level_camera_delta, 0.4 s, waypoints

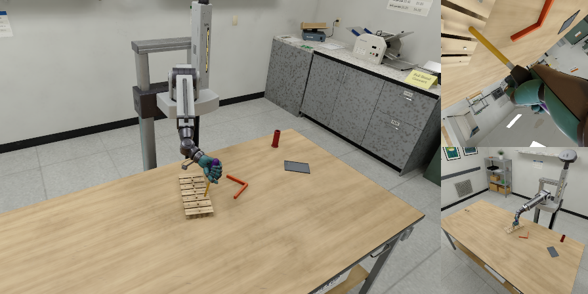R 41 887 1074, 33 4 -94, 83 45 32, 0, tips 36 64 103, 19 31 73, 5 29 74, -8 26 68, -20 28 66. Base. Camera 1815, 4 55 84, 100 -6 0

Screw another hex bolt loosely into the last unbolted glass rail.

R520505513490498518500t498502499i501498495m500500500r500501494l502501485 B500500500
